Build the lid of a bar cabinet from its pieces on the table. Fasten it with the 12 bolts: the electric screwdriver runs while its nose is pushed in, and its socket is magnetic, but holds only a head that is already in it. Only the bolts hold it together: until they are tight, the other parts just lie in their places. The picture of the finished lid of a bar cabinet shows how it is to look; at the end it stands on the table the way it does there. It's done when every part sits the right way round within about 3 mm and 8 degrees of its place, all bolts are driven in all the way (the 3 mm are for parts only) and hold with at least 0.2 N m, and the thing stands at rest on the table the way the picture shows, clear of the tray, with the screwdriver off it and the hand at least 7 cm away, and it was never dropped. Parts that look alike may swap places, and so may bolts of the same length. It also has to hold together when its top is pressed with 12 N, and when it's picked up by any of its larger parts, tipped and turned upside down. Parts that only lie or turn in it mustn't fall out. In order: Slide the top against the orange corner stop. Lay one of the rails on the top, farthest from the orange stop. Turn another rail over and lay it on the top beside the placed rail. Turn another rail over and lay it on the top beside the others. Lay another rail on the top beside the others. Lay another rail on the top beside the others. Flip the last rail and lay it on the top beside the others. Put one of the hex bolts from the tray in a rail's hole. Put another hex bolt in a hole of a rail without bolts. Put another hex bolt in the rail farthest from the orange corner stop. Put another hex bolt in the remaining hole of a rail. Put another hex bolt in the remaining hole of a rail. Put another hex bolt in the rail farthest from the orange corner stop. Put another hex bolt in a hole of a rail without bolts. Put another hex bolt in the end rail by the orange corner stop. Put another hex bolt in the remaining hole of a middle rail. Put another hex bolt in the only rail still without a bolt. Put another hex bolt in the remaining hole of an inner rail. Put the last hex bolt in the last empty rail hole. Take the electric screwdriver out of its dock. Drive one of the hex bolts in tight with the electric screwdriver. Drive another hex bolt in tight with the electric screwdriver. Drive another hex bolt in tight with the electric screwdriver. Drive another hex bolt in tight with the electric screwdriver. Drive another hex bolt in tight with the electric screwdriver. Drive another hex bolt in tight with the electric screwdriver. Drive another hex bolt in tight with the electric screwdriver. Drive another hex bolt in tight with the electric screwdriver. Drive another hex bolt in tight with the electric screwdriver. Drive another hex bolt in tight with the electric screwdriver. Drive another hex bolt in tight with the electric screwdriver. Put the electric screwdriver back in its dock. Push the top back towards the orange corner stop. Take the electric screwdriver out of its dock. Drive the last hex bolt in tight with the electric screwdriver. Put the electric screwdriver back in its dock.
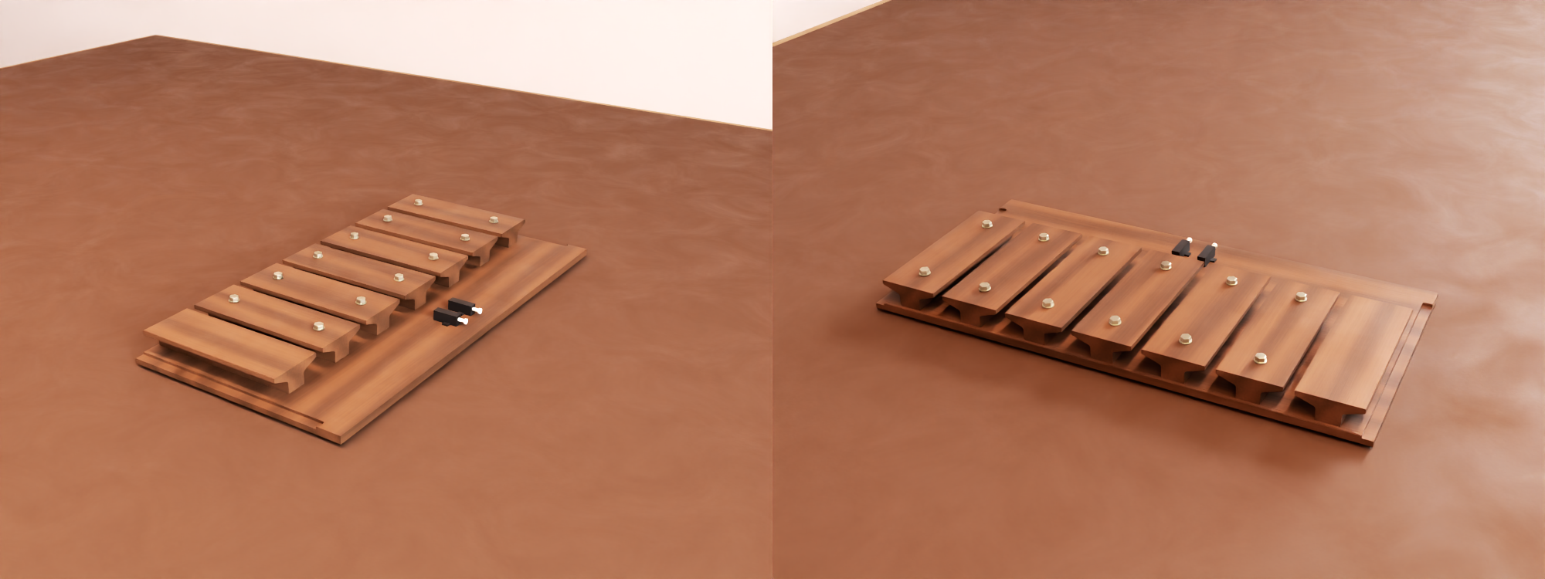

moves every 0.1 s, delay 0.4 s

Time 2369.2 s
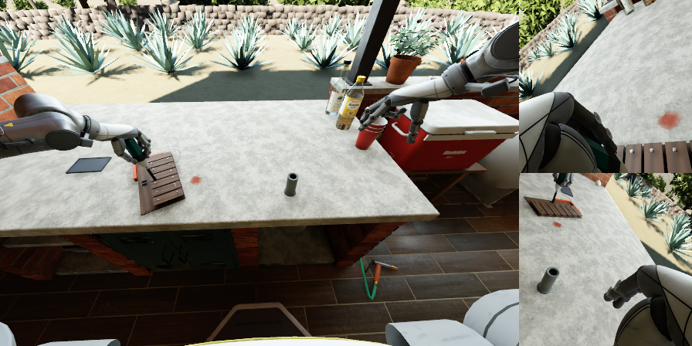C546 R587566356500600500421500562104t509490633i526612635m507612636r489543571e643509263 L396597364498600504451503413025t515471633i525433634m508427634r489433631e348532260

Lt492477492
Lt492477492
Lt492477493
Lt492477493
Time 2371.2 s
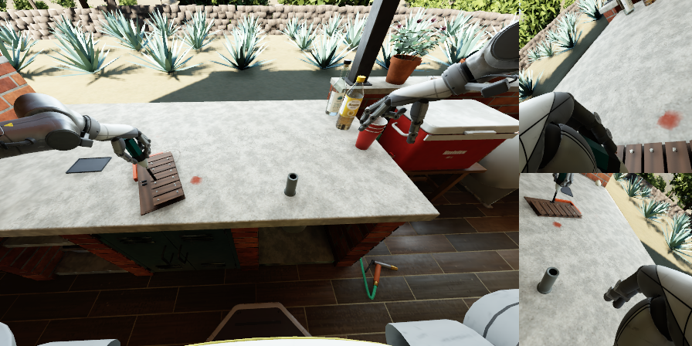C546 R587566356500600500421500562104t509490633i526612635m507612636r489543571e643509263 L396597364498600504451503413025t515471633i525433634m508427634r489433631e348532260

Lt493477492
Lt493477492
Lt493477492
Lt493477493
Lt493477493
Lt493477492i499507498
Lt493476492
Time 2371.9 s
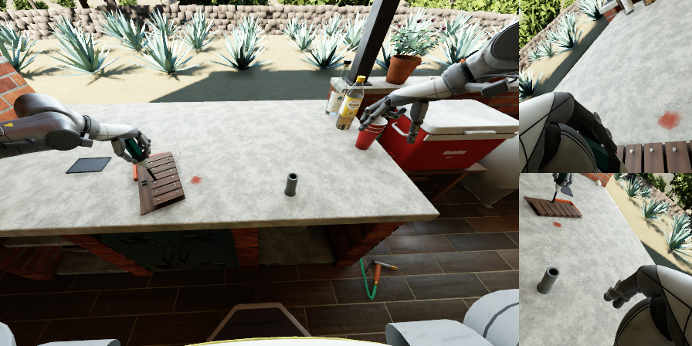C546 R587566356500600500421500562104t509490633i526612635m507612636r489543571e643509263 L396597364498600504451503413025t515471633i525433634m508427634r489433631e348532260

Lt493476492
Lt493477492
Lt493477492
Lt493477493
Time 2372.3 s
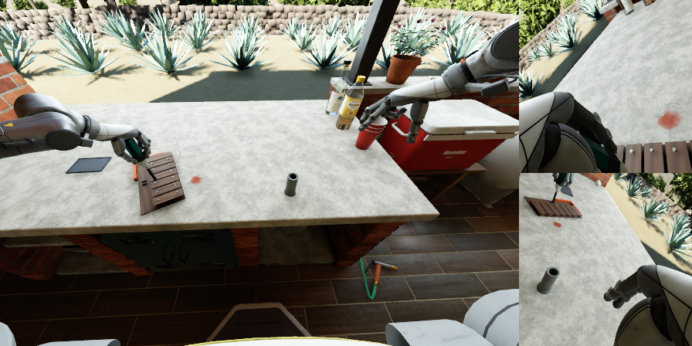C546 R587566356500600500421500562104t509490633i526612635m507612636r489543571e643509263 L396597364498600504451503413025t515471633i525433634m508427634r489433631e348532260

Lt493477493
Lt493477493
Lt493477492
Lt493477492
Lt493477492
Lt493477492
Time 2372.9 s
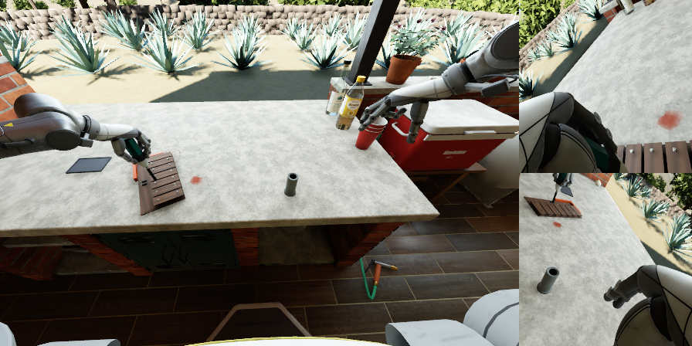C546 R587566356500600500421500562104t509490633i526612635m507612636r489543571e643509263 L396597364498600504451503413025t515471634i525433634m508427634r489433631e348532260

Lt493477493
Lt493477493
Lt493477493m498514495
Lt493477492
Lt493477492
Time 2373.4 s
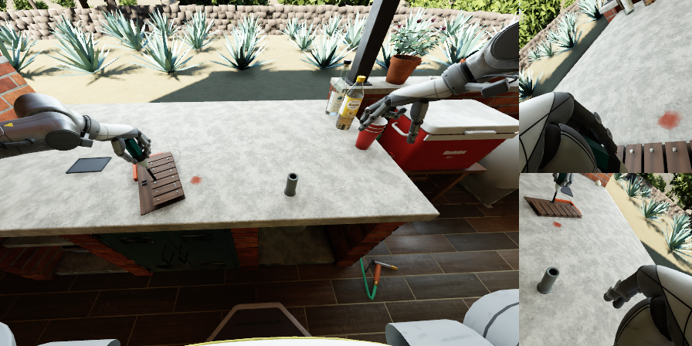C546 R587566356500600500421500562104t509490633i526612635m507612636r489543571e643509263 L396597364498600504451503413025t515471633i526433635m508427634r489433631e348532260

Lt493475492i499509498m500516494r500502500
Lt493475492i499510497
Lt493475492r500502500
Lt493475492
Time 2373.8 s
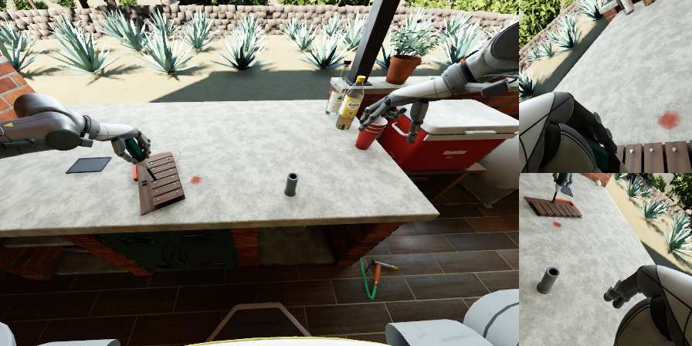C546 R587566356500600500421500562104t509490633i526612635m507612636r489543571e643509263 L396597364498600504451503413025t515471634i525433635m506427635r489433631e348532260

Lt493474492i498508498
Lt493474492
Lt493474491
Lt493474491
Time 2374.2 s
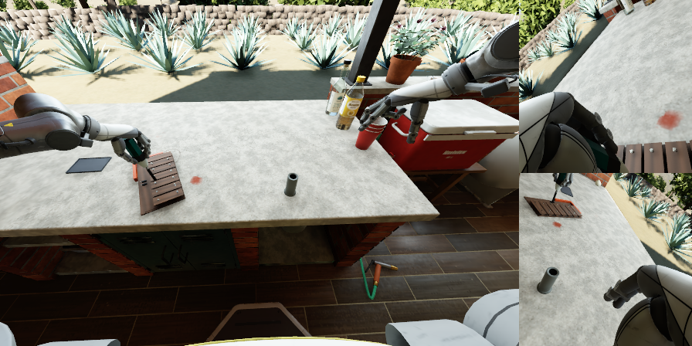C546 R587566356500600500421500562104t509490633i526612635m507612636r489543571e643509263 L396597364498600504451503413024t515471634i526434635m507428635r489435631e348532260

Lt493474491i499509497
Lt493474491
Lt493474491
Lt493474491i498508497
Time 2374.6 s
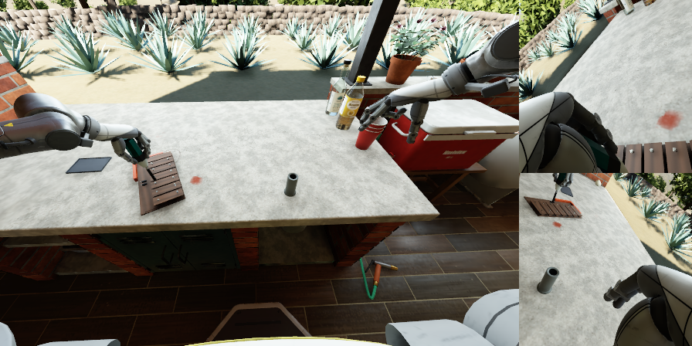C546 R587566356500600500421500562104t509490633i526612635m507612636r489543571e643509263 L396597364498600504451503413024t515471634i525433635m507428635r489436631e348532260

Lt493474491
Lt493474491
Lt493474491
Lt493474491
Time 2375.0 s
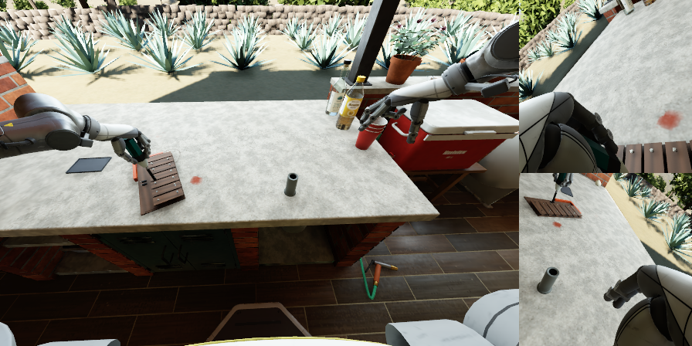C546 R587566356500600500421500562104t509490633i526612635m507612636r489543571e643509263 L396597364498600504451503413024t515471634i526434635m507428635r489436631e348532260

Lt493474491
Lt493474491
Lt493474491
Lt493474491
L501499497t493474491
L502501495501500502500t493474491
L502502493502500502500t493474491
L502503493502501502500t493474491
L501502495t493474491
L500501497t493474491
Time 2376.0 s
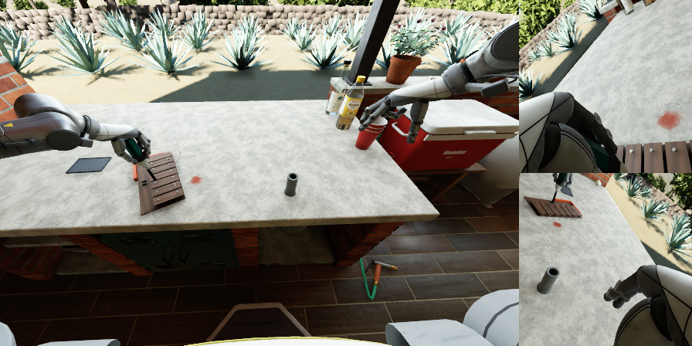C546 R587566356500600500421500562104t509490633i526612635m507612636r489543571e643509263 L396597363498600504451503413024t515471634i526433635m507428635r489436631e348532260

L500501498t493474491
L500501499t493475491
L500502499t493475491
Lt493475491
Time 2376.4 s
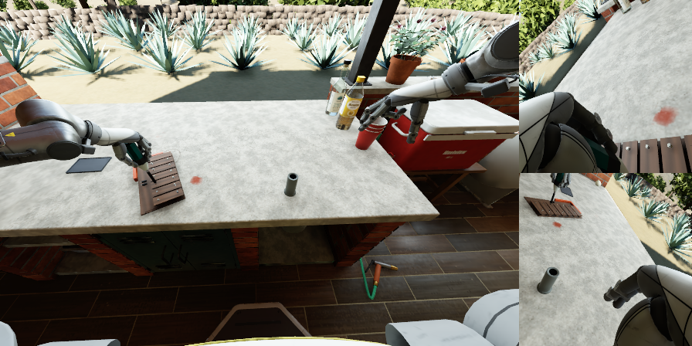C546 R587566356500600500421500561104t509490633i526612635m507612636r489543571e643509263 L397599361496600507450504413024t515471634i526433635m507428635r489436631e348532259

L500502499t493475492
Lt493475492
Lt493475492
Lt493475492
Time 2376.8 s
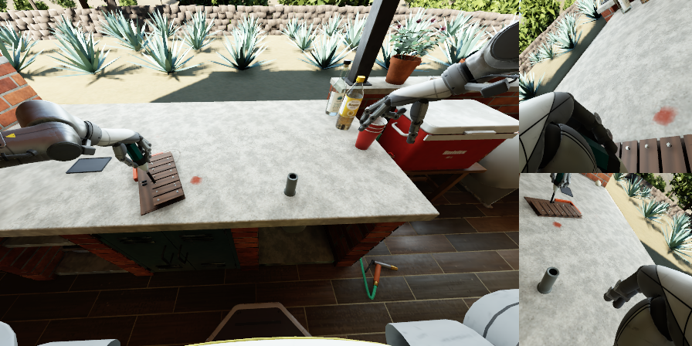C546 R587566356500600500421500562104t509490633i526612635m507612636r489543571e643509263 L397599361495600507450504413024t515471634i526433635m507428635r489436631e347532259

Lt493475492
Lt493475492
Lt493475492
Lt493475492
Lt493475492
Lt493475492
Lt493475492
Lt493475492
Lt493475492
Lt493475492
Lt493475492
Lt493475492
Lt493475492
Lt493475492
Lt493475492
Lt493475492
L500503498t493475492
L500504498t493475492
L500505499t493475492
L500505499t493475492
L500505499t493474492
L500504499t493474492
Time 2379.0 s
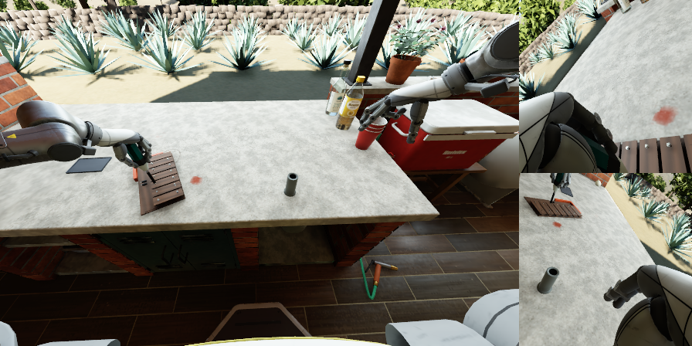C546 R587566356500600500421500562104t509490633i526612635m507612636r489543571e643509263 L397599361495600507450504413024t515471634i526433635m507428635r489436631e347532259

L500504499t493474492
Lt493474492
L500505499t493474492
Lt493474492
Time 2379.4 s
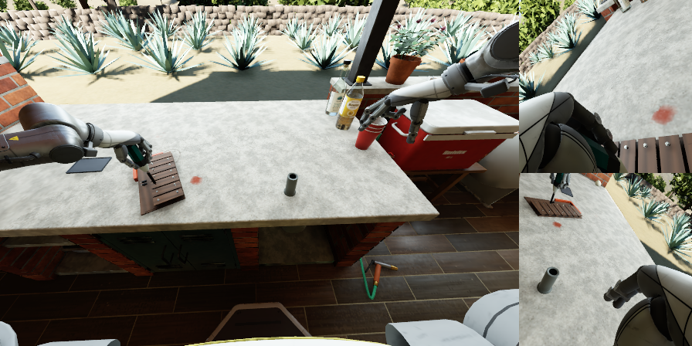C546 R587566356500600500421500562104t509490633i526612635m507612636r489543571e643509263 L397600361495600507450504413024t515471634i525434635m507428635r489436631e347533259

Lt493474492
L499505499t493474492
Lt493474492
Lt493474492
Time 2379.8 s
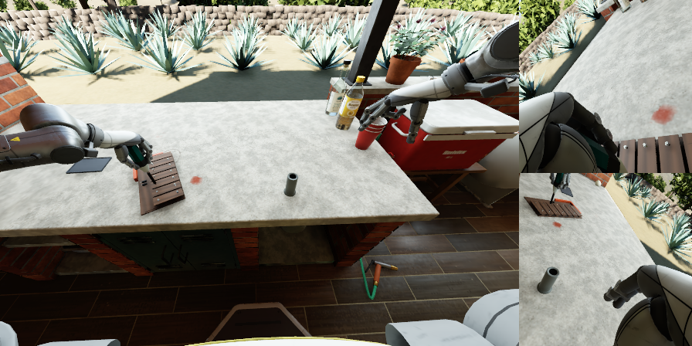C546 R587566356500600500421500562104t509490633i526612635m507612636r489543571e643509263 L397601361495600507450504413024t515471634i525434635m507428635r489436631e347533259

L500505499t493474492
Lt493474492
L500505499t493474491
Lt493474492
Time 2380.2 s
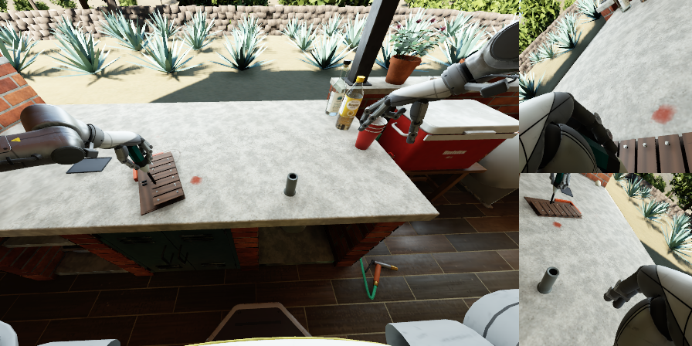C546 R587566356500600500421500562104t509490633i526612635m507612636r489543571e643509263 L397601361495600507450504413024t515471634i525434635m507428635r489436631e347533259

Lt493474492
Lt493474492
Lt493474492
Lt493474492
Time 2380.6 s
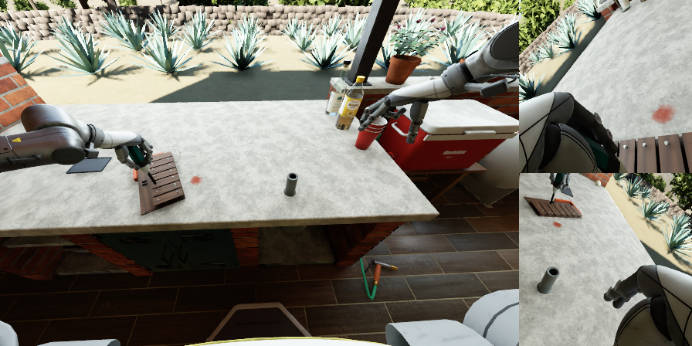C546 R587566356500600500421500562104t509490633i526612635m507612636r489543571e643509263 L397601362495600507450504413024t515471634i525434635m507428635r489436631e347533259

Lt493474492
L499504499t493474492
Lt493474492
Lt493474491
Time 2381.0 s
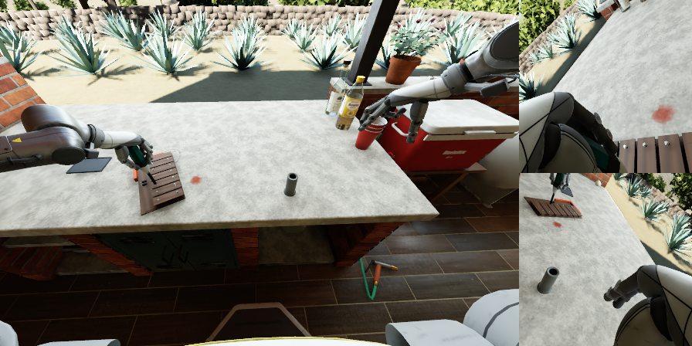C546 R587566356500600500421500562104t509490633i526612635m507612636r489543571e643509263 L397601362495600507450504413024t515471634i525434635m507428635r489436631e347533259

L500505499t493474491
Lt493474492
Lt492475492
Lt492475492
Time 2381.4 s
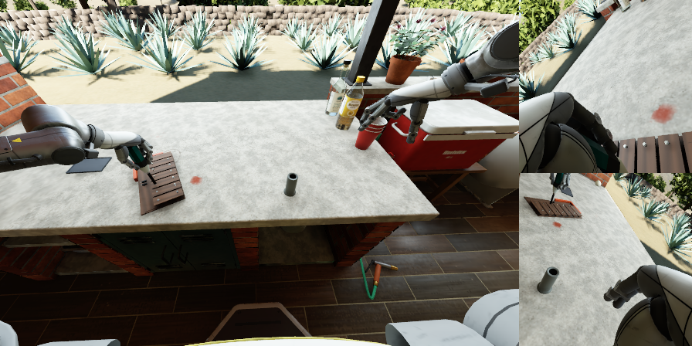C546 R587566356500600500421500562104t509490633i526612635m507612636r489543571e643509263 L396601362495600507450504413024t515471634i525434635m507428635r489436631e347533259

Lt492474492
Lt492474492
L499505499t492474492
Lt492474491
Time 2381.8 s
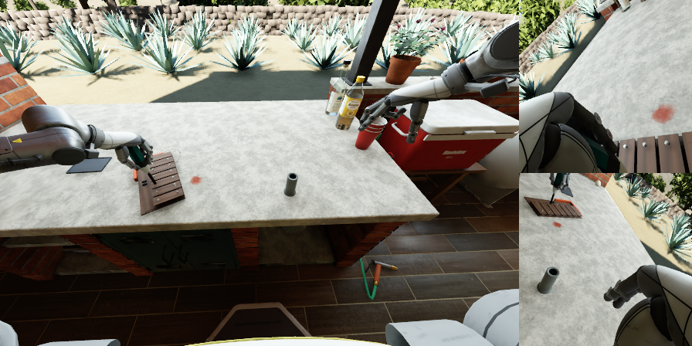C546 R587566356500600500421500562104t509490633i526612635m507612636r489543571e643509263 L397602362495600507450504413024t515471634i525434635m507428635r489436631e347534259

Lt492474491
L500505498t492474492
L500505499t492475492
Lt492475492
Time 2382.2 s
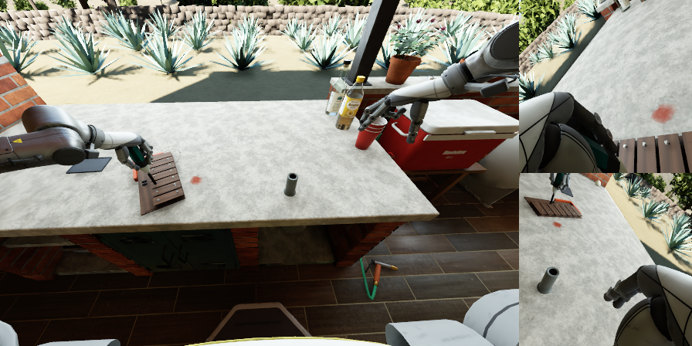C546 R587566356500600500421500562104t509490633i526612635m507612636r489543571e643509263 L396602362495600507450504413024t515471634i525434635m507428635r489436631e347534259

Lt492474492
L500505499t492474492
Lt492474492
Lt492474491
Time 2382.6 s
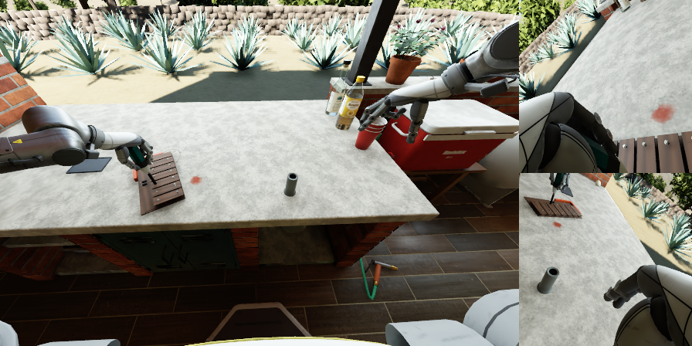C546 R587566356500600500421500562104t509490633i526612635m507612636r489543571e643509263 L397602362495600507450504413024t515471634i525434635m507428635r489436631e347534260

Lt492474491
L499505499t492474492
Lt492475492
L500505499t492475492
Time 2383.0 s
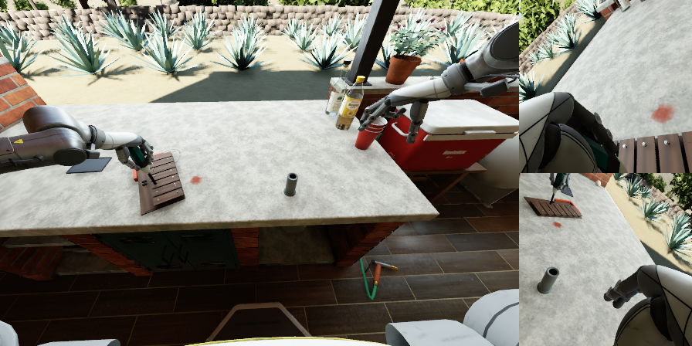C546 R587566356500600500421500562104t509490633i526612635m507612636r489543571e643509263 L397602362495600507450504413024t515471634i525434635m507428635r489436631e347534260

Lt492474492
Lt492474492
Lt492474492
Lt492474491
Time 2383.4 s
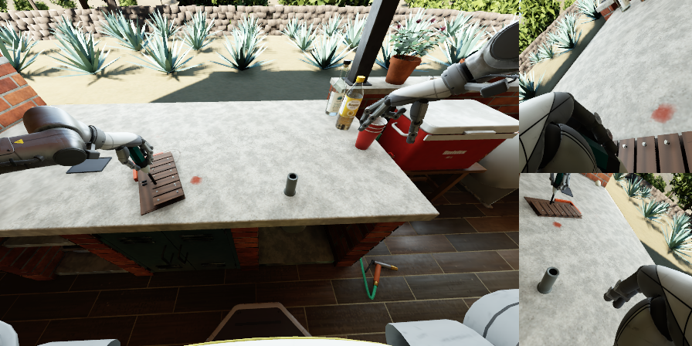C546 R587566356500600500421500562104t509490633i526612635m507612636r489543571e643509263 L397602362495600507450504413024t515471634i525434635m507428635r489436631e347534260

Lt492474491
Lt492474491
Lt492475492
Lt492475492
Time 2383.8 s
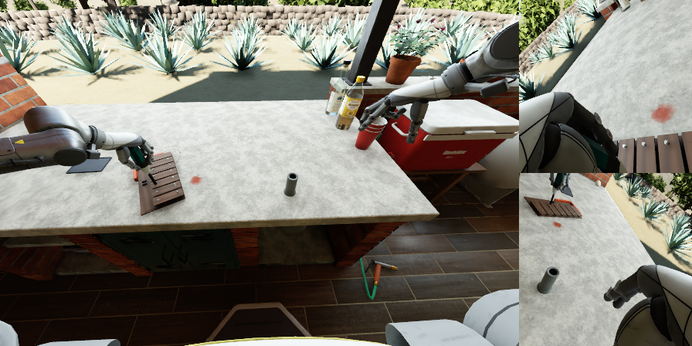C546 R587566356500600500421500562104t509490633i526612635m507612636r489543571e643509263 L397602362495600507450504413024t515471634i525434635m507428635r489436631e347534260

Lt492475492
Lt492475492
Lt492475492
Lt492475492
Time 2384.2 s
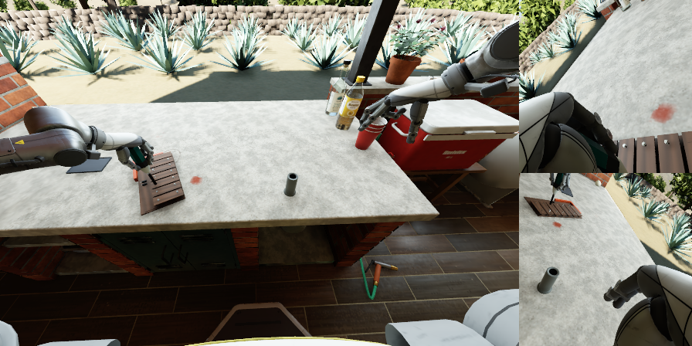C546 R587566356500600500421500562104t509490633i526612635m507612636r489543571e643509263 L397602362495600507451504413024t515471634i525433635m507428635r489436631e347534260

Lt492475492
Lt492475492
L499502498t492475492
L499499499t492475492
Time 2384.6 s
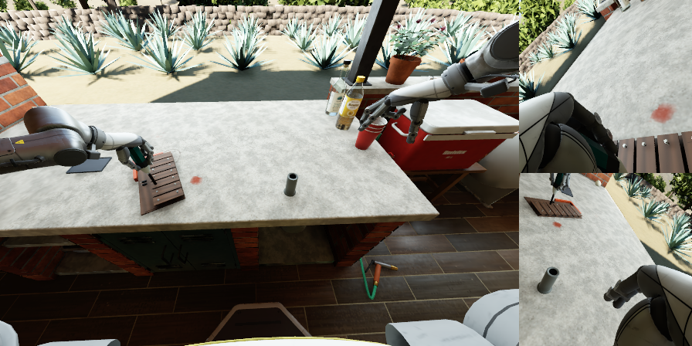C546 R587566356500600500421500562104t509490633i526612635m507612636r489543571e643509263 L397602362495600507450504413024t515471634i525434635m507428635r489436631e347534260

L498499502497499499500t492475492e502497507
L496499506493499497500t492475492
L493500512489500494500t492474491
L491502517486500493500t492474491
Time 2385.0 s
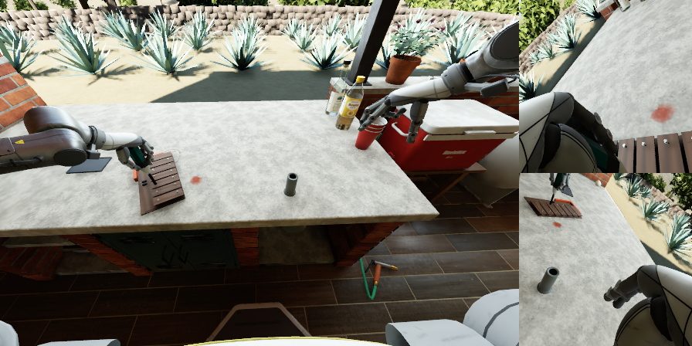C546 R587566356500600500421500562104t509490633i526612635m507612636r489543571e643509263 L397602362495600507450504413024t515471634i525433635m507428635r489436631e347534260

L491503519484500492500t492474491
L491504519484500492500t492474491
L492504516487500493500t491474491
L494504511490500495500t491475492
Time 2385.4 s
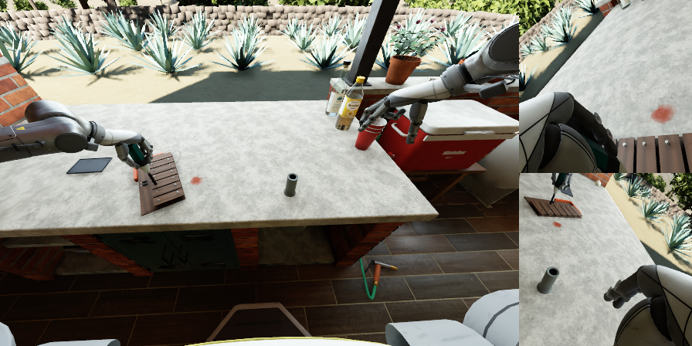C546 R587567356500600500421500562104t509490633i526612635m507612636r489543571e643509263 L395602364500600497451497413024t515471634i525434635m507428635r489436631e348534265

L497501504494500498500t491475492
L499497499t491475492
L501490496504500503500t491475492
L502483495510500505500t491475491
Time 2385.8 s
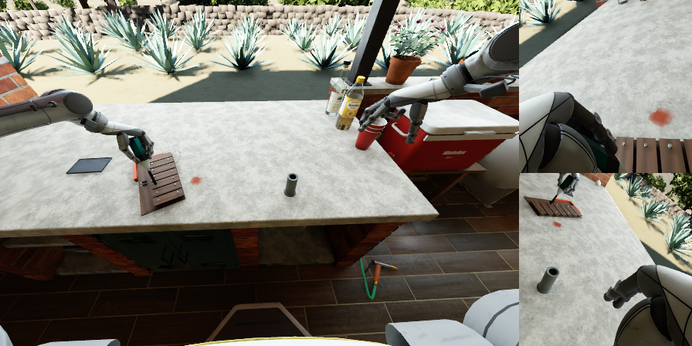C546 R587567356500600500421500562104t509490633i526612635m507612636r489543571e643509263 L392603370511597477450485415024t515471634i526434635m507428635r489436631e353538279

L502480497513500506500t491474491
L500484500513500507500t491474491
L499490502512500507500t491475491
L499496503512499506500t491475491e497495490
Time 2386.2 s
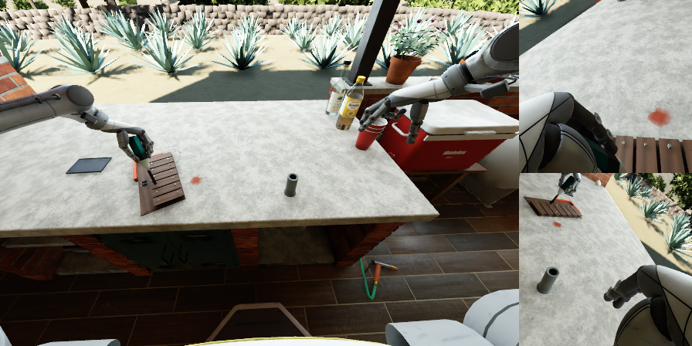C546 R587567356500600500421500562104t509490633i526612635m507612636r489543571e643509262 L391602372513595471449481416024t515471634i525434635m507428635r489436631e355538280

L501500499512499506500t491475491
L503501495512500506500t491475491
L503500494508501504500t491475492
Lt491475492
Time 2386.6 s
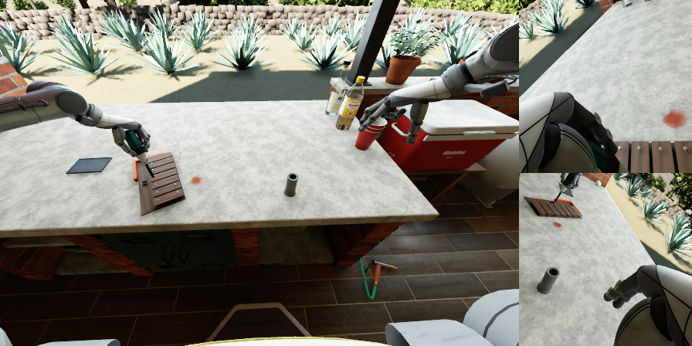C546 R587567356500600500421500561104t509490633i526612635m507612636r489543571e643509263 L391596373504599488451491414024t515471634i525434635m507428635r489435631e352535273

L500499499501500500500t491475491i499507498
Lt491475491
Lt491475491
Lt491475492
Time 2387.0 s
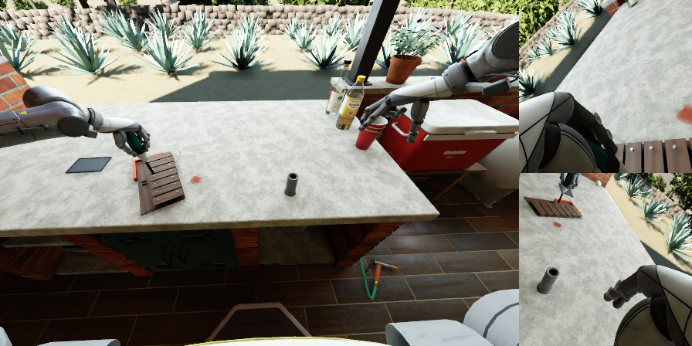C546 R587566356500600500421500561104t509490633i526612635m507612636r489543571e643509263 L391597373495600505451502413024t515471633i525434635m507428635r489435631e350533267

Lt491475492
Lt491475492
Lt491475491
L501498499t491475491
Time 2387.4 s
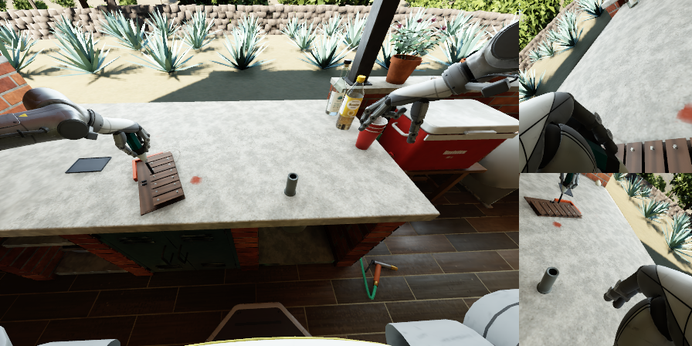C546 R587566356500600500421500562104t509490633i526612635m507612636r489543571e643509262 L391597373495600506451502413024t515471633i526434635m507428635r489435631e350533267

Lt491475491
Lt491475492
Lt491475492
Lt491475492
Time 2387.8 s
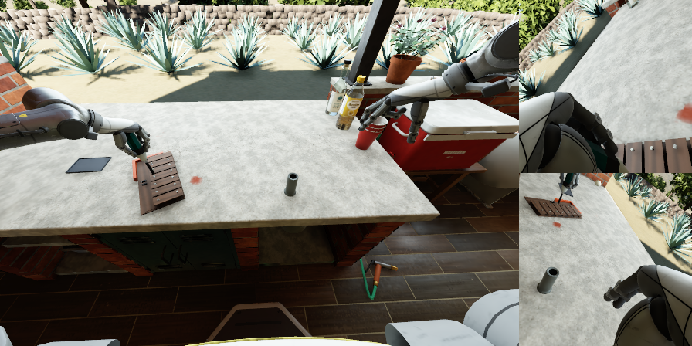C546 R587566356500600500421500562104t509490633i526612635m507612636r489543571e643509263 L391597373495600506451502413024t515471634i526434635m507428635r489435631e350533267

Lt492475491
Lt492475491
Lt492475491
Lt492475492
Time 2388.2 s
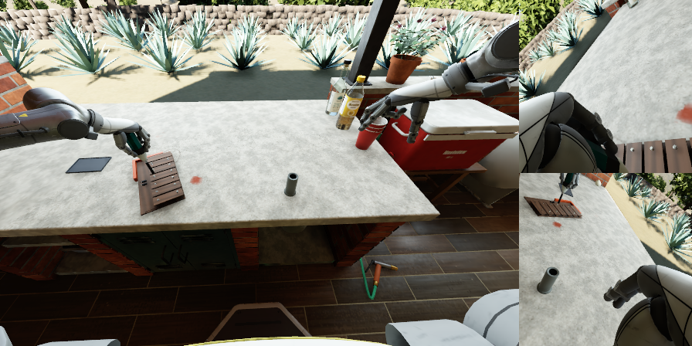C546 R587566356500600500421500562104t509490633i526612635m507612636r489543571e643509263 L391597373495600506451502413024t515471634i526434635m507428635r489435631e350533267

Lt492475492
Lt492475492
Lt492475491
Lt492475491
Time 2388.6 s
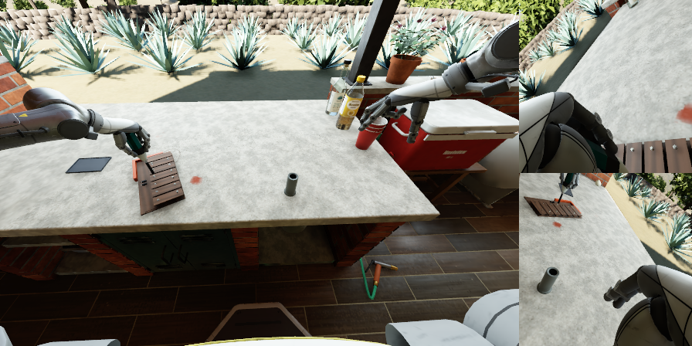C546 R587566356500600500421500562104t509490633i526612635m507612636r489543571e643509263 L391597373495600506451502413024t515471633i526434635m507427635r489435631e350533267

Lt492475491
Lt492475492
Lt492475492
Lt492475492
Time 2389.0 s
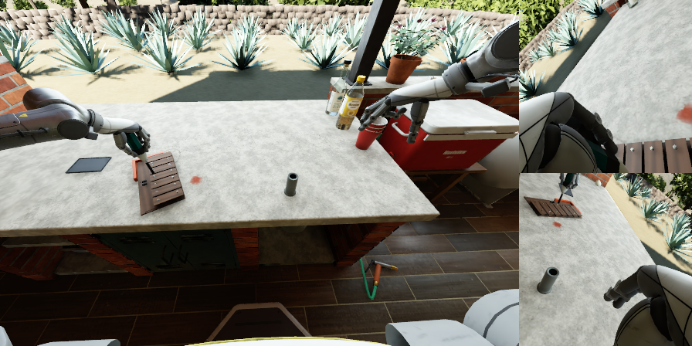C546 R587566356500600500421500562104t509490633i526612635m507612636r489543571e643509263 L391597373495600506451502413024t515471634i526434635m507428635r489435631e350533267

Lt492475491
Lt492475491
Lt492475491
Lt492475492
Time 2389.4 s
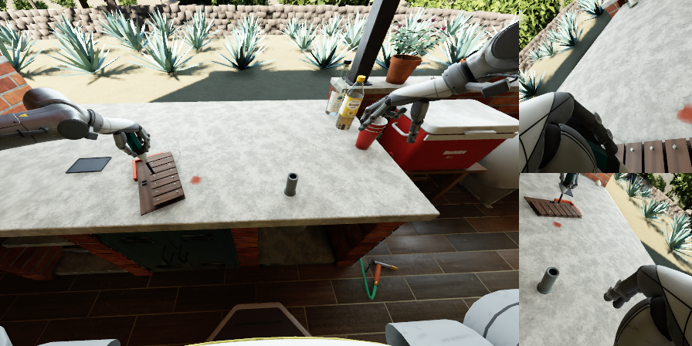C546 R587566356500600500421500562104t509490633i526612635m507612636r489543571e643509263 L391597373495600506451502413024t515471634i526434635m507428635r489435631e350533267

Lt492475492
Lt492475492
Lt492475491
Lt492475491
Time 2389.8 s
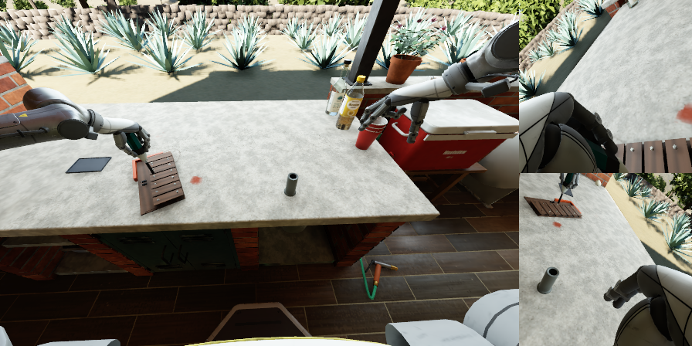C546 R587566356500600500421500562104t509490633i526612635m507612636r489543571e643509263 L391597373495600506451502413024t515471633i526434635m507427635r489435631e350533267

Lt492475491
Lt492475492
Lt492475492
Lt492475492
